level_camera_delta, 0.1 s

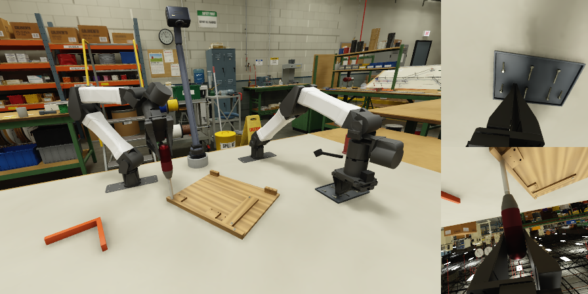R -186 227 593, 40 54 -74, 89 -2 46, 35. L 380 386 595, 0 100 1, 95 0 31, 1. Camera 1161, -2 33 94, 100 5 0

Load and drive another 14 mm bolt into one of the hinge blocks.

R500500500500500500490 L500500500500500500499
